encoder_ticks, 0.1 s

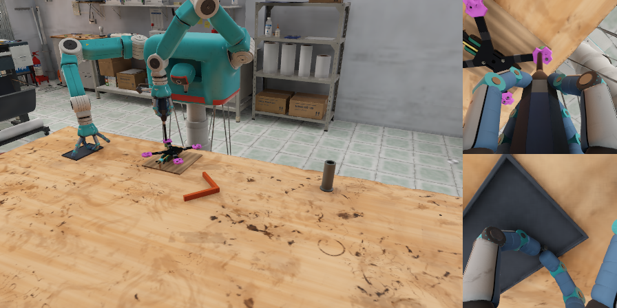R joints 80 60 -109 98 -90 43 148, 453 -293 2, 5 11 -99, 10 99 12, 5, tips 0 -9 110, 96 0 108, 0 9 111, -96 0 109. L joints 137 20 -123 112 -45 37 -19, 330 20 181, 0 1 -100, -13 -99 -1, 27, tips 0 20 122, 20 0 122, 0 -20 122, -20 0 122. Torso joints 426. Base. Camera 1450 790 635, -83 -34 -44, -38 93 0
2956,2735,810,3164,1023,2543,3729,5,0,-9,110,96,0,108,0,9,111,-96,0,109,3605,2275,645,3321,1539,2470,1829,27,0,20,122,20,0,122,0,-20,122,-20,0,122,426,0,0,2048

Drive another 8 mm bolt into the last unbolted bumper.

2953,2736,812,3163,1027,2541,3725,0,0,-6,111,96,0,108,0,5,111,-97,0,109,3600,2269,643,3319,1537,2465,1831,12,0,-4,108,-15,-3,97,0,17,94,15,-3,96,426,0,0,2048
